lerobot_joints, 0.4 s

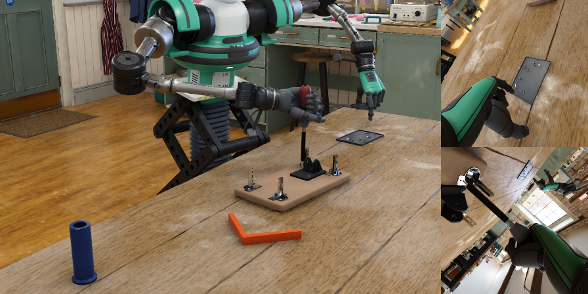R joints 63 58 -70 103 -35 14 5, 606 -92 187, 94 35 -7, -35 91 -20, 0, tips 35 64 103, 20 37 69, 5 35 69, -9 31 66, -21 29 65. L joints 50 103 -66 125 82 -39 4, 375 366 71, -15 7 -99, -90 39 17, 52, tips 15 -1 124, 15 -92 125, 6 -44 74, -10 -40 66, -21 -39 60. Torso joints 225. Base. Camera 1634 -1264 594, -75 59 -31, 62 78 -1
{"right_j1.pos": 62.5, "right_j2.pos": 57.6, "right_j3.pos": -70.0, "right_j4.pos": 102.8, "right_j5.pos": -34.9, "right_j6.pos": 14.2, "right_j7.pos": 5.5, "right_grip.pos": 0, "right_thumb_x.pos": 35.0, "right_thumb_y.pos": 63.6, "right_thumb_z.pos": 103.0, "right_index_x.pos": 19.9, "right_index_y.pos": 37.0, "right_index_z.pos": 69.1, "right_middle_x.pos": 5.5, "right_middle_y.pos": 35.4, "right_middle_z.pos": 69.3, "right_ring_x.pos": -8.9, "right_ring_y.pos": 30.6, "right_ring_z.pos": 66.3, "right_little_x.pos": -21.0, "right_little_y.pos": 29.0, "right_little_z.pos": 65.2, "left_j1.pos": 50.5, "left_j2.pos": 102.6, "left_j3.pos": -65.6, "left_j4.pos": 125.4, "left_j5.pos": 82.4, "left_j6.pos": -39.0, "left_j7.pos": 3.8, "left_grip.pos": 54, "left_thumb_x.pos": 15.2, "left_thumb_y.pos": -1.1, "left_thumb_z.pos": 124.3, "left_index_x.pos": 15.4, "left_index_y.pos": -91.9, "left_index_z.pos": 125.1, "left_middle_x.pos": 6.3, "left_middle_y.pos": -43.9, "left_middle_z.pos": 73.8, "left_ring_x.pos": -10.3, "left_ring_y.pos": -40.2, "left_ring_z.pos": 65.9, "left_little_x.pos": -21.2, "left_little_y.pos": -38.7, "left_little_z.pos": 59.8, "t1.pos": 225.0, "forward.pos": 0.0, "left.pos": 0.0, "turn_left.pos": 0.0}

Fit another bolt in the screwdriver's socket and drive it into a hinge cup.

{"right_j1.pos": 63.1, "right_j2.pos": 56.7, "right_j3.pos": -70.7, "right_j4.pos": 102.0, "right_j5.pos": -35.2, "right_j6.pos": 14.1, "right_j7.pos": 5.9, "right_grip.pos": 0, "right_thumb_x.pos": 34.4, "right_thumb_y.pos": 65.1, "right_thumb_z.pos": 101.9, "right_index_x.pos": 20.1, "right_index_y.pos": 43.9, "right_index_z.pos": 56.2, "right_middle_x.pos": 5.4, "right_middle_y.pos": 43.2, "right_middle_z.pos": 57.3, "right_ring_x.pos": -10.8, "right_ring_y.pos": 40.4, "right_ring_z.pos": 50.6, "right_little_x.pos": -22.0, "right_little_y.pos": 39.0, "right_little_z.pos": 47.7, "left_j1.pos": 50.5, "left_j2.pos": 102.7, "left_j3.pos": -65.6, "left_j4.pos": 125.4, "left_j5.pos": 82.5, "left_j6.pos": -38.9, "left_j7.pos": 3.8, "left_grip.pos": 54, "left_thumb_x.pos": 15.3, "left_thumb_y.pos": -1.0, "left_thumb_z.pos": 124.3, "left_index_x.pos": 15.0, "left_index_y.pos": -91.0, "left_index_z.pos": 125.0, "left_middle_x.pos": 6.3, "left_middle_y.pos": -43.9, "left_middle_z.pos": 73.7, "left_ring_x.pos": -10.4, "left_ring_y.pos": -40.0, "left_ring_z.pos": 65.1, "left_little_x.pos": -21.0, "left_little_y.pos": -38.8, "left_little_z.pos": 59.9, "t1.pos": 225.1, "forward.pos": 0.1, "left.pos": -0.2, "turn_left.pos": 0.0}
